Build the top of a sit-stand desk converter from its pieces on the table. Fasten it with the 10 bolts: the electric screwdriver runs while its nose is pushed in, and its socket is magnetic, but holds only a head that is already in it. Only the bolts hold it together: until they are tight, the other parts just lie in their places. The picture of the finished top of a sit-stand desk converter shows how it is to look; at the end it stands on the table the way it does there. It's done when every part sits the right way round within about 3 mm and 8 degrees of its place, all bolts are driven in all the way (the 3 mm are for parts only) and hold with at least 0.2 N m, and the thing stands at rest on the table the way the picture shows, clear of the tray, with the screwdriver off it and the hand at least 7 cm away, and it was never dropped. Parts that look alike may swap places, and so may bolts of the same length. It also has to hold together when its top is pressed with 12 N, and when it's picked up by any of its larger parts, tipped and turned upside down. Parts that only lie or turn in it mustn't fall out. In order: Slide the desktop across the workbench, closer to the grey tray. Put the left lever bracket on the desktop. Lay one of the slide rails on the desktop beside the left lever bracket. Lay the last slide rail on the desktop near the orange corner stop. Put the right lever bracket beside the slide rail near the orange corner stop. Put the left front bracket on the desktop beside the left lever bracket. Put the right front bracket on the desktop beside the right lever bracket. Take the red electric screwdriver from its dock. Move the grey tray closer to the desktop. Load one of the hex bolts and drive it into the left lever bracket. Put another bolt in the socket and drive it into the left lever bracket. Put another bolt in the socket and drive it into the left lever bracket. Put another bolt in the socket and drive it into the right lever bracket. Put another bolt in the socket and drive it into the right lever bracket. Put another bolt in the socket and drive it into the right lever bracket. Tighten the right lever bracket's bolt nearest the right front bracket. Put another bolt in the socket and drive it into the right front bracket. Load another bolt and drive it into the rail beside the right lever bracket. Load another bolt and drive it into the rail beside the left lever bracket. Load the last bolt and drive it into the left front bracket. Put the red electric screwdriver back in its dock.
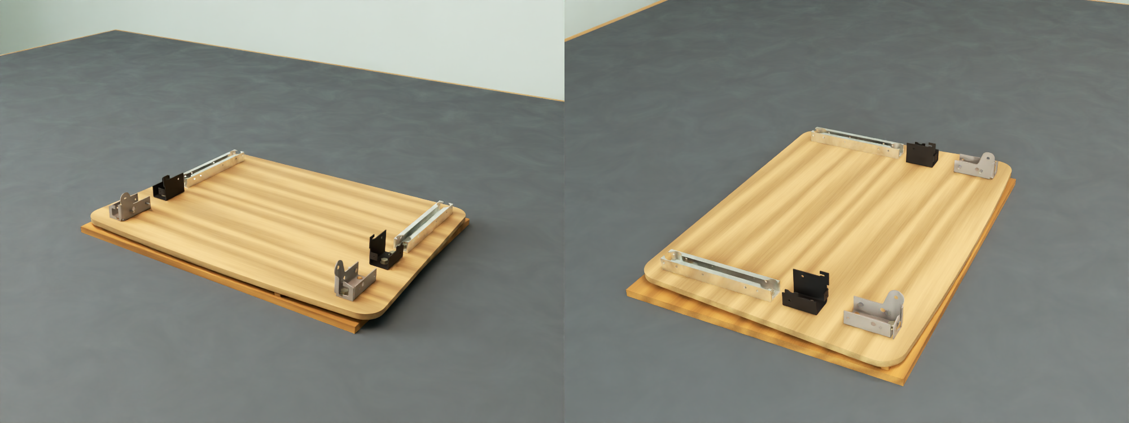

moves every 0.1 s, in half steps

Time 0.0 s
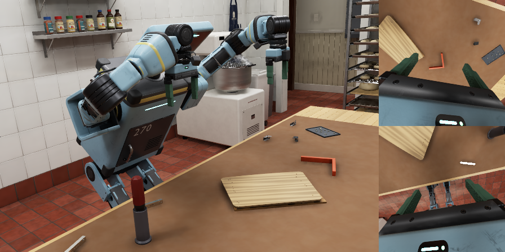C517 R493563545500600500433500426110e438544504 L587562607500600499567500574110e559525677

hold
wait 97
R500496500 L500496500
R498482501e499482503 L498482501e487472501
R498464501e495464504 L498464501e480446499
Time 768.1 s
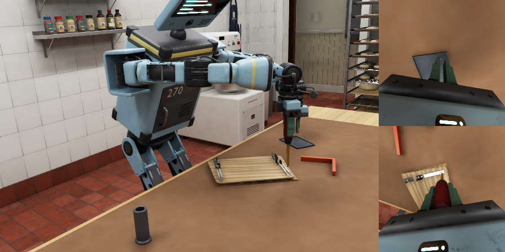C517 R585601555501600500503500400030e507541556 L624637665500600499600500503009e598560734

R500498500 L501500504500406500503
L501500504500406500503
L501500504500406500496
L501500504500408500495
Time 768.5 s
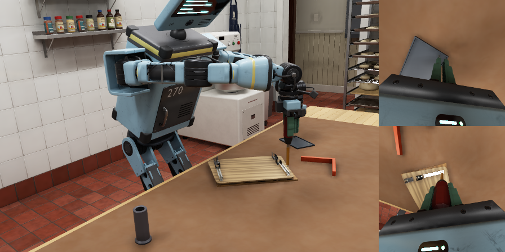C517 R585601555501600500503500400030e507541556 L624637666500600499579500562006e597561735

L501500504500406500500e500496500
L501500504500406500500
L503500503500406500500
L501502504500406500495
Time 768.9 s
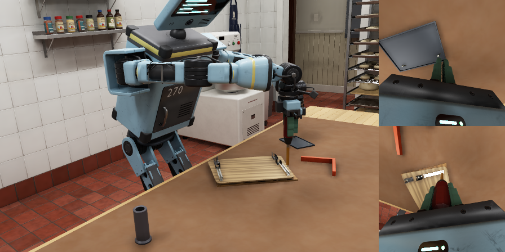C517 R585601555501600500503500400030e507541556 L625637666500600500510500600000e597561735

L501500504500406500500
L501500504500408500500
L501500504500410500500
L501502502500416500500e501496502
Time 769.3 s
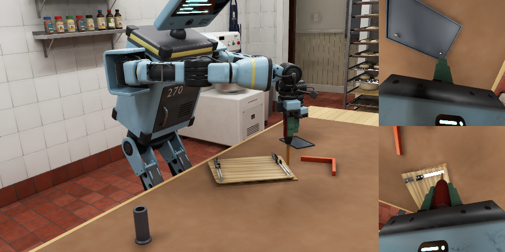C517 R585601555501600500503500400030e507541556 L625637667500600500444500583000e596562736

L501506502500434500500
L501508502500452500500
L500510500500472500500
L500508500
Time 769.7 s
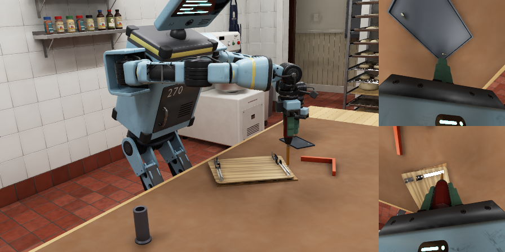C517 R585601555501600500503500400030e507541556 L625639667500600500421500561000e597563736

L498504501500498500500
hold
L500500500
hold
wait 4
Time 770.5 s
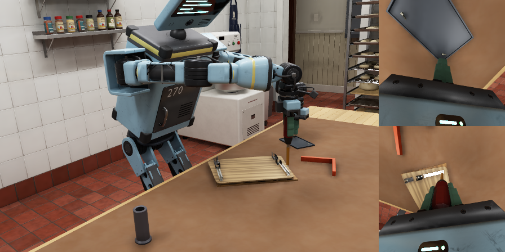C517 R585601555501600500503500400030e507541556 L625639667500600500421500561000e597563736

hold
hold
hold
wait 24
L500502500
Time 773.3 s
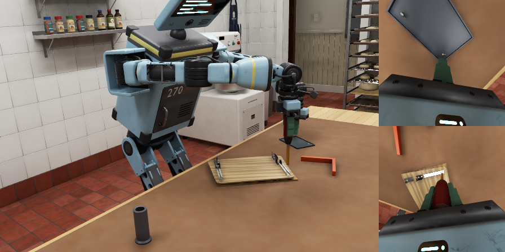C517 R585601555501600500503500400030e507541556 L625639667500600500421500561000e597563736

L498504501
L498508501
L499508503
L498508501
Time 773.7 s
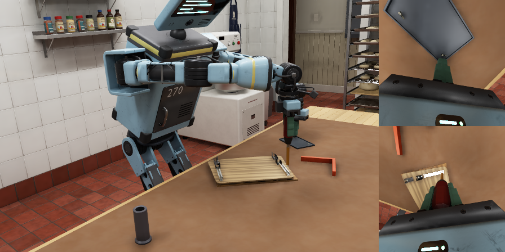C517 R585601555501600500503500400030e507541556 L625641667500600500421500561000e597563735

L500508500
L500508500
L500506500
L500506500
